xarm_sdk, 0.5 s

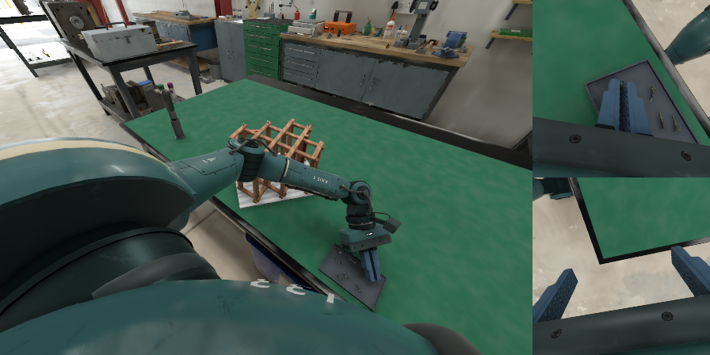R 398 -290 270, 0 0 -100, 100 0 0, 110. L 400 -34 29, -44 -63 -64, -81 58 -1, 6. Base. Head 41 45. Camera 91 53 550, 54 46 -71, 65 -76 0
right.set_servo_cartesian([397.8, -290.0, 270.2, -179.9, 0.0, 90.1])
right.set_gripper_position(848)
left.set_servo_cartesian([399.9, -33.8, 28.9, -179.3, -49.9, -126.2])
left.set_gripper_position(47)
base.move(0.0, 0.0, 0.0)
head.move(40.9, 44.9)

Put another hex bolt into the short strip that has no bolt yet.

right.set_servo_cartesian([397.7, -289.9, 270.2, -179.8, 0.3, 89.9])
left.set_servo_cartesian([435.1, 32.2, 87.6, -195.6, -30.3, -109.5])
left.set_gripper_position(1)
base.move(0.1, -0.1, 0.0)
head.move(40.8, 44.9)
